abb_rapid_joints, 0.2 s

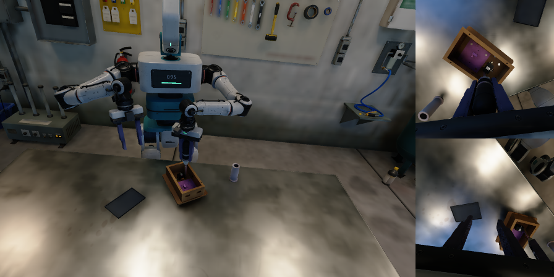R joints 74 49 -59 120 81 -103 41, 435 -188 228, 19 9 -98, -42 91 0, 60. L joints 79 19 -77 93 80 -100 45, 458 51 159, 0 1 -100, -45 -89 -1, 34. Torso joints 358. Base. Camera 1312 -71 855, -80 20 -56, 19 98 9
T_ROB_R: MoveAbsJ [73.7,48.6,-58.7,119.5,81.3,-102.6,40.7], vmax, fine, tool0;
T_ROB_R: g_MoveTo 60.4;
T_ROB_L: MoveAbsJ [79.4,19.2,-77.3,92.8,80.1,-99.9,44.7], vmax, fine, tool0;
T_ROB_L: g_MoveTo 34.0;
Set_torso [357.8];
Set_base [0.0,0.0,0.0];

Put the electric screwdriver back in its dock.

T_ROB_R: MoveAbsJ [73.3,48.7,-58.9,119.7,80.9,-102.3,40.7], vmax, fine, tool0;
T_ROB_L: MoveAbsJ [85.2,19.9,-76.9,92.9,86.0,-101.4,45.1], vmax, fine, tool0;
T_ROB_L: g_MoveTo 24.0;
Set_torso [361.5];
